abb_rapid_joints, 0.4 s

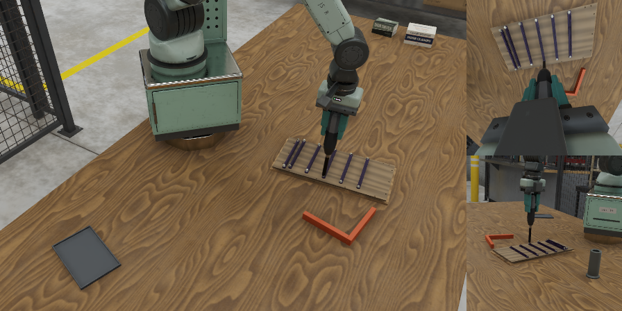R joints -25 40 29 111 -30 36 -68, 304 302 172, -1 1 -100, 62 78 0, 30. Camera 1068 -148 809, -74 19 -65, 24 97 1
MoveAbsJ [-24.7,40.3,29.1,111.4,-30.3,36.2,-68.4], vmax, fine, tool0;
g_MoveTo 29.9;

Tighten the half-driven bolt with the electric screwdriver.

MoveAbsJ [-25.1,41.0,28.7,111.4,-30.7,35.5,-68.0], vmax, fine, tool0;
g_MoveTo 0.0;
